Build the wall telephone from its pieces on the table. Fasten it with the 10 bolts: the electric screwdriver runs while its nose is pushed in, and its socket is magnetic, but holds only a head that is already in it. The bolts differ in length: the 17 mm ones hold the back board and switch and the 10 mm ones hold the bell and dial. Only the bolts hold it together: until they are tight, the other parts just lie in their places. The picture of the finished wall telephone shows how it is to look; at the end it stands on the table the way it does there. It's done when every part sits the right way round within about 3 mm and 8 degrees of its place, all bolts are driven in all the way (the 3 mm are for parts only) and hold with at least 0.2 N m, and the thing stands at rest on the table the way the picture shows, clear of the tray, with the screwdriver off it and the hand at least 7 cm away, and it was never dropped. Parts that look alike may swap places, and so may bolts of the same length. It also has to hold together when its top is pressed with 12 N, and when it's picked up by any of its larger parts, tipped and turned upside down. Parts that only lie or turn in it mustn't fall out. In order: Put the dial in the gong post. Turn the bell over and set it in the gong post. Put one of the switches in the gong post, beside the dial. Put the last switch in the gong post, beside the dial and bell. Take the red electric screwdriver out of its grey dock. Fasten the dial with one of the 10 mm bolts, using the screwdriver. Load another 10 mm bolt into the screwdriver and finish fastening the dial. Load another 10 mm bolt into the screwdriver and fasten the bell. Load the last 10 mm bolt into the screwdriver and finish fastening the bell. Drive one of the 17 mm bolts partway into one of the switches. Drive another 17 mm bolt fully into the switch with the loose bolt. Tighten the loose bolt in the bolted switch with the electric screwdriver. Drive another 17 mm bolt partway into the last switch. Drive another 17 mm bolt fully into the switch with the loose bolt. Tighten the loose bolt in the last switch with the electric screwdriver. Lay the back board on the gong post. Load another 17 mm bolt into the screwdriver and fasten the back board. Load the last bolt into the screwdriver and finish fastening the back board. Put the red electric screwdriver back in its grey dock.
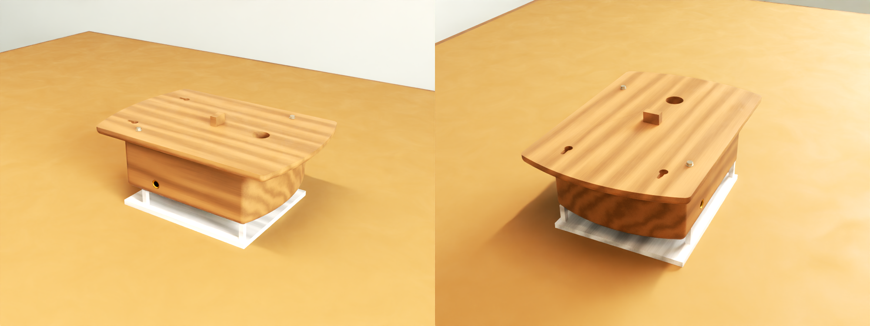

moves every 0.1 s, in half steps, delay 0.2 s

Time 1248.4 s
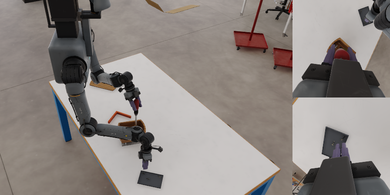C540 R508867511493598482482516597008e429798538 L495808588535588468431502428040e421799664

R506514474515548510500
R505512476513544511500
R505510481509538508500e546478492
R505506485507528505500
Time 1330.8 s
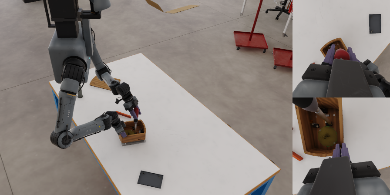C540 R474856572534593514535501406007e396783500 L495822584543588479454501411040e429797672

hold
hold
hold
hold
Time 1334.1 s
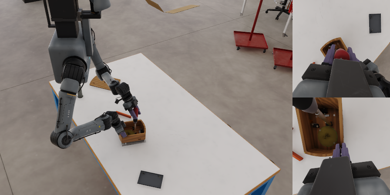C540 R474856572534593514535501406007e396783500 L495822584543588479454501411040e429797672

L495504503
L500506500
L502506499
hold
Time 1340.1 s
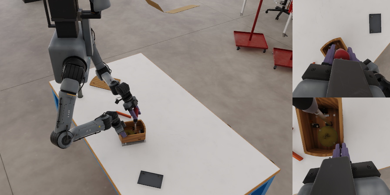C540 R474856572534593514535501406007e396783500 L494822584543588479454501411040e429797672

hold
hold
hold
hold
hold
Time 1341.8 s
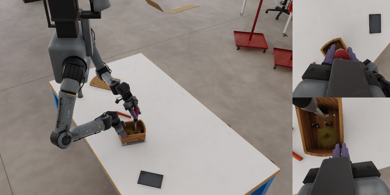C540 R474856572534593514535501406007e396783500 L495821585543588479455501411040e429797672

L498500501
L501500497
L503498501
L501500506
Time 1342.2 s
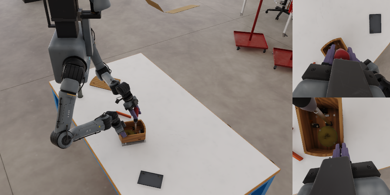C540 R474856572534593514535501406007e396783500 L495822584543588479454501411040e429797672

L498500504
L495500499
L498498497
L504498500
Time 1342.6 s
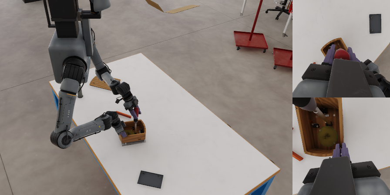C540 R474856572534593514535501406007e396783500 L495822585543588479454501411040e429797672

L502498503
L496500505
L498500501
L502500496
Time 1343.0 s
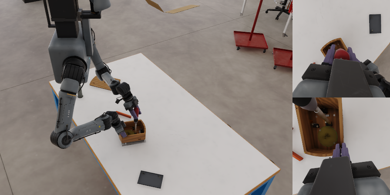C540 R474856572534593514535501406007e396783500 L495822585543588479454501411040e429797672

L504500500
L504500507
L499500505
L493500500
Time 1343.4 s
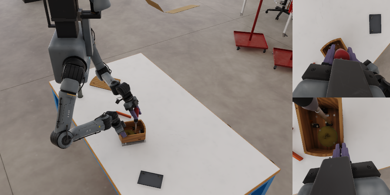C540 R474856572534593514535501406007e396783500 L496822585543588479455501411040e429797672

L497500499502500499500
L503502501
hold
hold
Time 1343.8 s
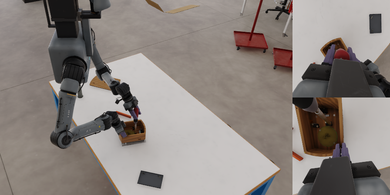C540 R474856572534593514535501406007e396783500 L495822584544587479454501411040e429797672

hold
hold
hold
hold
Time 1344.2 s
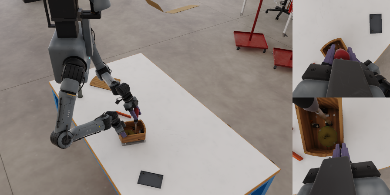C540 R474856572534593514535501406007e396783500 L495823584544588479454501411040e429797672

hold
hold
hold
hold
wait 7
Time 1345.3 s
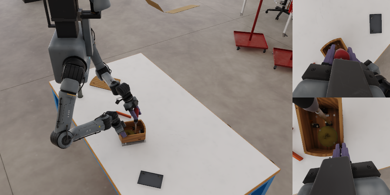C540 R474856572534593514535501406007e396783500 L495823584544588479454501411040e429797672

hold
hold
hold
hold
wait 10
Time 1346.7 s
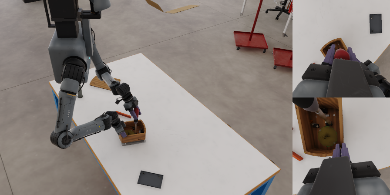C540 R474856572534593514535501406007e396783500 L495823584544588479454501411040e429797672

hold
hold
hold
hold
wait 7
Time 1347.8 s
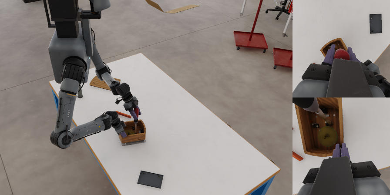C540 R474856572534593514535501406007e396783500 L495823584544588479454501411040e429797672

hold
hold
hold
hold
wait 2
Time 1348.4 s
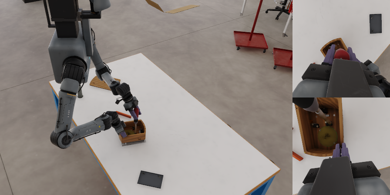C540 R474856572534593514535501406007e396783500 L495823584544588479454501411040e429797672

hold
hold
hold
hold
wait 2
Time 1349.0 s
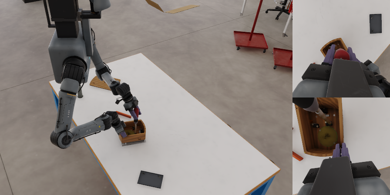C540 R474856572534593514535501406007e396783500 L495823584544588479454501411040e429797672

hold
hold
hold
hold
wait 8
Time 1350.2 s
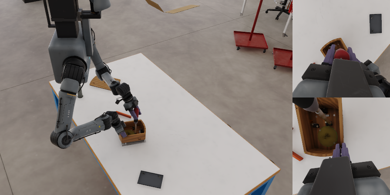C540 R474856572534593514535501406007e396783500 L495823584544588479454501411040e429797672

hold
hold
hold
hold
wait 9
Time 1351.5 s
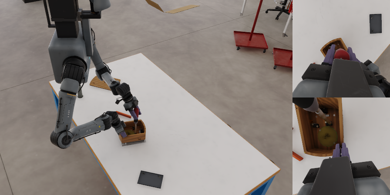C540 R474856572534593514535501406007e396783500 L495823584544588479454501411040e429797672

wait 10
L499498503
hold
L497502502
L497506502
hold
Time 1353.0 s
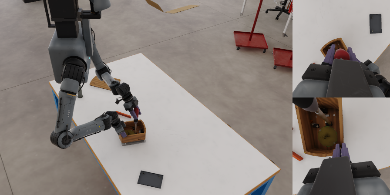C540 R474856572534593514535501406007e396783500 L495823585544588479454501411040e429797672

L499502503
L498502501
L500504500
L501502502
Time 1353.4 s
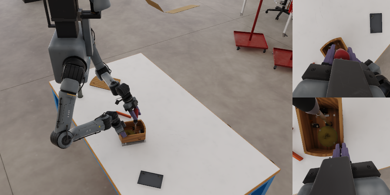C540 R474856572534593514535501406007e396783500 L495824585544588479454501411040e429797673

L499502503
hold
hold
hold
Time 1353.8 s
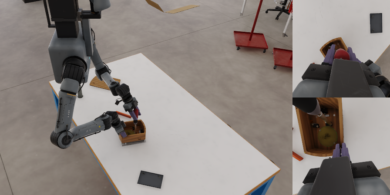C540 R474856572534593514535501406007e396783500 L495824585544587479454501411040e428797673

hold
hold
hold
hold
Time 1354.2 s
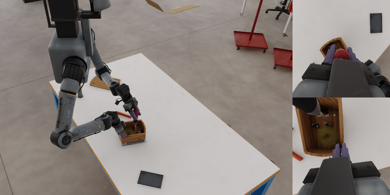C540 R474856572534593514535501406007e396783500 L495824585544587479454501411040e428798673

hold
hold
hold
hold
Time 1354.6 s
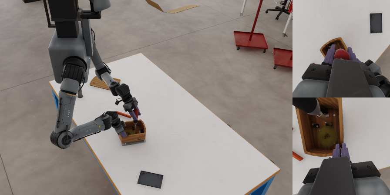C540 R474856572534593514535501406007e396783500 L495824585544587479455501411040e428798673

hold
hold
hold
hold
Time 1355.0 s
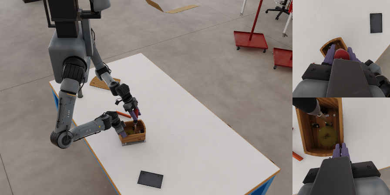C540 R474856572534593514535501406007e396783500 L495824585544587479455501411040e428798673

L500502500
hold
hold
hold
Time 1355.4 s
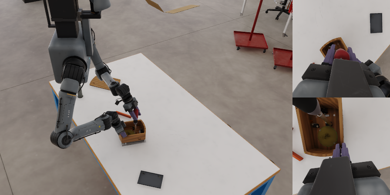C540 R474856572534593514535501406007e396783500 L495824584544587479454501411040e429797672

hold
hold
hold
hold
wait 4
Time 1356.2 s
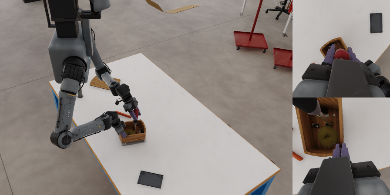C540 R474856572534593514535501406007e396783500 L495824584544587479455501411040e429797673

hold
hold
hold
hold
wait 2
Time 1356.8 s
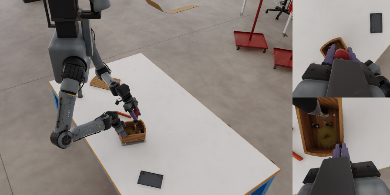C540 R474856572534593514535501406007e396783500 L495824584544587479454501411040e428797672

hold
hold
hold
hold
hold
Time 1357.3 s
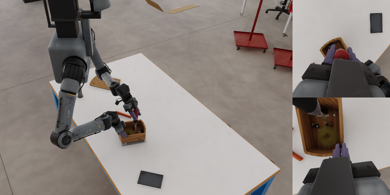C540 R474856572534593514535501406007e396783500 L495824584544587479455501411040e428797672

hold
hold
hold
hold
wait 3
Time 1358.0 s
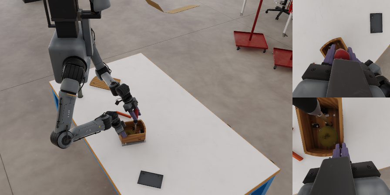C540 R474856572534593514535501406007e396783500 L495824584544587479454501411040e429797673

hold
hold
hold
hold
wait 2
